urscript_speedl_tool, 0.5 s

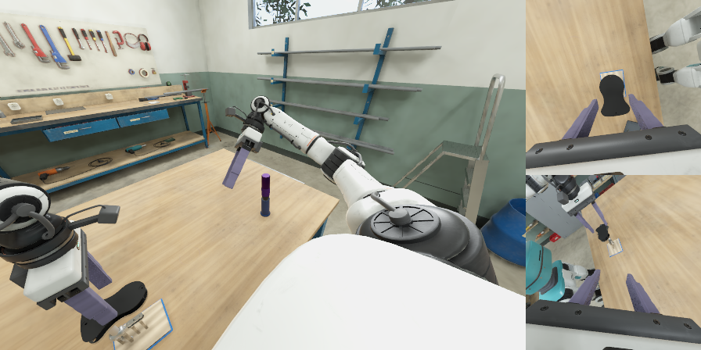R -105 311 434, -39 71 -59, -31 50 81, 62. L -325 408 164, 0 100 0, 66 0 -75, 72. Base. Head -56 33. Camera 613, 0 55 84, 100 0 0

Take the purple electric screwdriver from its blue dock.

speedl(in_tool([-0.160, 0.147, -0.117, -0.45, -0.77, -0.86]), a=5) # right
rq_move(132) # right
speedl(in_tool([0.000, 0.000, 0.000, 0.00, 0.00, 0.00]), a=5) # left
rq_move(111) # left
set_base([0.000, 0.000, 0.000])
set_head([0.00, 0.00])
